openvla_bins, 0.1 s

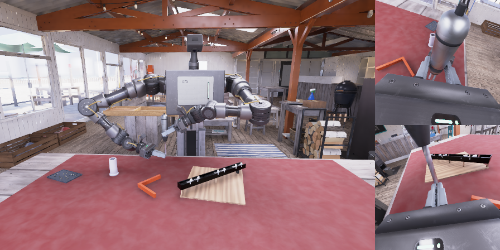R -133 169 1142, 95 28 -17, -24 24 -94, 2. L -123 42 1108, -87 48 9, -3 -24 97, 35. Base. Camera 527, 0 -97 -24

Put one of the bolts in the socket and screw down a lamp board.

128 127 128 128 128 128 12 128 128 128 128 128 128 1 128 128 128
